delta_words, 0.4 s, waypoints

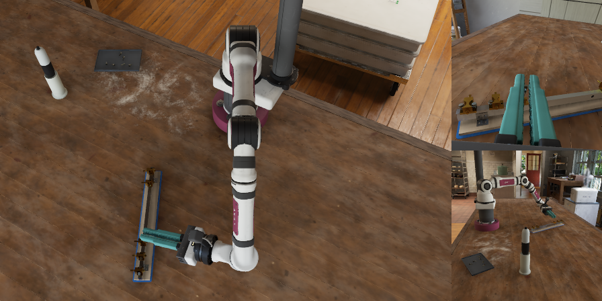R -198 1015 426, -94 17 30, 30 0 95, 6. Camera 1848, -1 84 55, 100 1 0

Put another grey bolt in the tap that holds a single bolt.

R down 3 near 1 tipaway 0 open 1
